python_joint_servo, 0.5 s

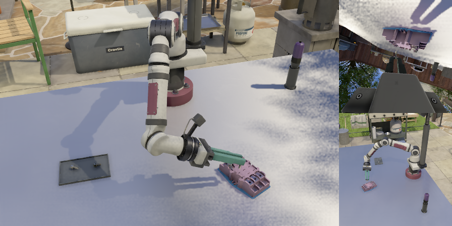R joints 20 67 73 37 96 -3, 491 54 90, 12 91 -38, -98 4 -21, 10. Camera 1089 -298 744, -78 21 -59, 27 96 -1
arm.servo_j([0.352, 1.173, 1.273, 0.648, 1.681, -0.053])
arm.gripper.move(0.010)

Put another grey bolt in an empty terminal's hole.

arm.servo_j([0.263, 1.303, 1.188, 0.809, 1.730, 0.114])
arm.gripper.move(0.006)
